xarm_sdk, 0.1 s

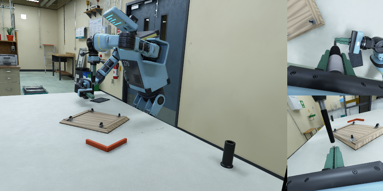R 450 89 79, -17 97 -16, 99 17 0, 2. L 449 98 250, -1 1 -100, 0 -100 -1, 31. Base. Camera 966 1506 419, -55 -81 -20, -83 55 6
right.set_servo_cartesian([449.9, 89.5, 79.3, 178.3, -80.8, 101.5])
right.set_gripper_position(12)
left.set_servo_cartesian([448.8, 97.7, 250.1, -179.6, 0.4, 0.1])
left.set_gripper_position(242)
base.move(0.0, 0.0, 0.0)

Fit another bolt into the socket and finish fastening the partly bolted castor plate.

right.set_servo_cartesian([449.8, 89.4, 78.9, 178.5, -80.8, 101.2])
right.set_gripper_position(3)
left.set_servo_cartesian([448.0, 98.3, 244.5, -179.6, 0.5, 0.1])
left.set_gripper_position(3)
base.move(-0.1, 0.0, 0.0)
